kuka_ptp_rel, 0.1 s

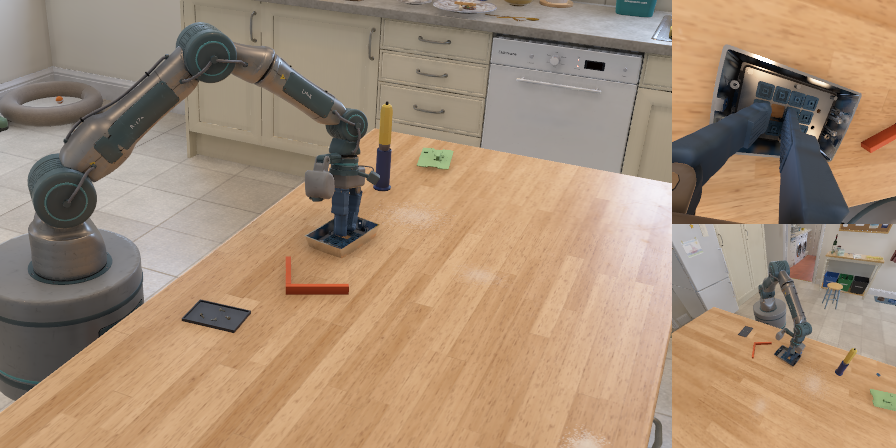R joints -49 44 82 -15 61 -113, 472 426 24, 10 -24 -97, -17 -96 22, 18. Torso joints 30. Base. Camera 1196 -1203 914, -37 82 -44, 90 43 3

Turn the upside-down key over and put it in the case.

PTP_REL {A1 0.00, A2 0.04, A3 -0.10, A4 0.00, A5 0.04, A6 -0.02}
GRIP(19.8)
